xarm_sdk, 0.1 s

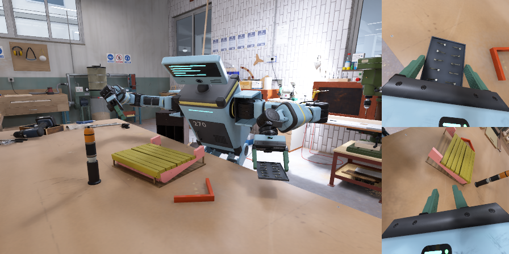R 505 -318 948, 12 78 -61, 69 37 61, 34. L 483 509 842, 64 30 -71, 43 -90 0, 96. Base. Camera 1240 719 1153, -78 -59 -22, -60 80 0
right.set_servo_cartesian([504.9, -318.5, 947.5, 134.9, -29.9, 144.8])
right.set_gripper_position(266)
left.set_servo_cartesian([483.4, 509.3, 841.7, -179.9, -44.9, 25.3])
left.set_gripper_position(739)
base.move(0.0, 0.0, 0.0)

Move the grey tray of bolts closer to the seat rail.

right.set_servo_cartesian([504.5, -318.9, 947.6, 134.7, -29.9, 144.9])
left.set_servo_cartesian([504.5, 482.6, 827.6, -180.4, -45.3, 29.2])
left.set_gripper_position(663)
base.move(0.0, 0.3, 0.0)
